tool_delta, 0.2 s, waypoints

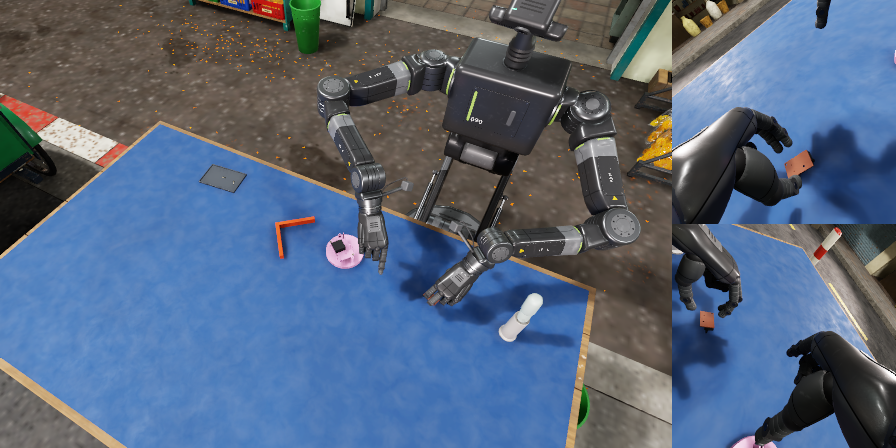R 104 921 569, 0 100 0, 14 0 -99, 69, tips 16 -10 124, 15 104 124, 6 43 74, -10 40 66, -21 39 60. L 275 1010 493, -15 98 12, 73 3 68, 37, tips 15 -21 124, 24 -72 126, 6 -73 125, -10 -40 66, -21 -39 59. Base. Camera 1065, -1 81 59, 100 1 0

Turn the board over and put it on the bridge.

R500500500t500500500i500500500m500500500r500500499l499500500 L500499505500500500499t500500501i500500500m500500500r500500500l500500500 B500500500
